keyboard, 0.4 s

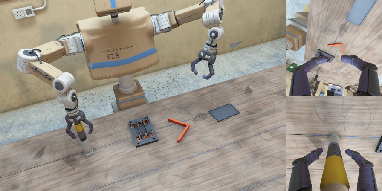R -416 886 882, 1 100 -3, 96 -1 29, 62, tips 0 -40 146, 0 39 146. L 205 757 1101, -33 94 -10, 70 17 -69, 31, tips 0 24 130, 0 -24 131. Base. Camera 1025, -7 61 79, 99 12 0

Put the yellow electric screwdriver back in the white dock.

R> r55
